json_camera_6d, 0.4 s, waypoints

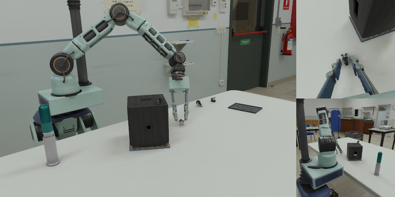R 152 81 1175, 3 97 -25, -100 4 3, 33. Base. Camera 1216, -5 -96 -28
{"arm": {"position": [0.152, 0.081, 1.175], "rotation": [-0.036, -0.251, -0.967, -0.999, 0.043, 0.027], "gripper": 0.033}, "base": [0.000, 0.000, 0.000]}

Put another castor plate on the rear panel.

{"arm": {"position": [0.152, 0.097, 1.178], "rotation": [-0.036, -0.251, -0.967, -0.999, 0.043, 0.026], "gripper": 0.033}, "base": [0.000, 0.000, 0.000]}
